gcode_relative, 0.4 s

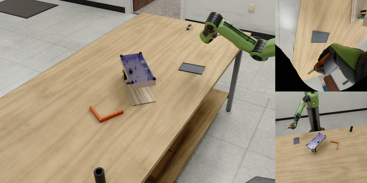R 459 -564 232, -32 -88 -34, 65 6 -76, 21, tips 15 29 124, 24 64 125, 6 66 125, -10 43 56. Base. Camera 460 997 937, 23 -78 -58, -97 -26 -4

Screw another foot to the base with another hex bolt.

G91 G1 X45.9 Y42.7 Z14.0 A9.6 B-10.6 C-6.5 S6.0
